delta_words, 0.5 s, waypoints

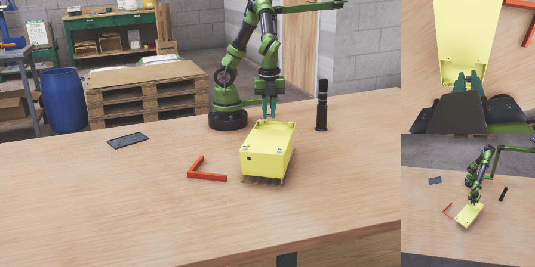R 195 442 1212, -1 100 1, -100 -1 7, 16. Camera 604, -3 38 93, 100 7 0

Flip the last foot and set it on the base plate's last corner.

R right 78 down 10 away 25 ccw 6 close 3
